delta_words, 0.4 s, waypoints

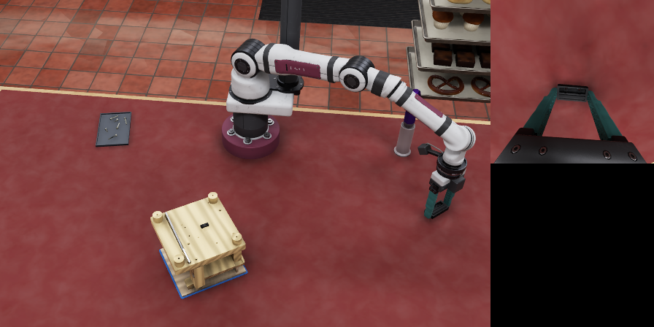R 489 1210 1064, 0 100 0, 83 0 55, 59. Camera 1224, -1 70 71, 100 1 0

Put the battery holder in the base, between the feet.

R right 1 up 9 near 1 close 10
